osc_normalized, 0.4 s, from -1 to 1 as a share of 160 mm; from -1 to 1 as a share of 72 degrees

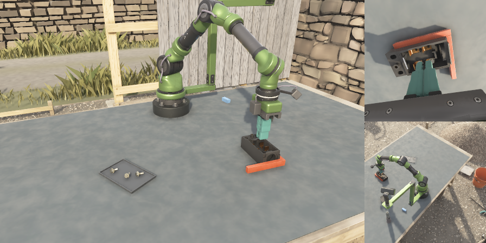R 487 132 85, 0 1 -100, 99 -13 0, 4. Camera 1104 -386 493, -84 33 -43, 37 93 -1

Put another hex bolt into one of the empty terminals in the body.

[-0.045, -0.515, 0.088, -0.002, 0.003, -0.263, 0.48]
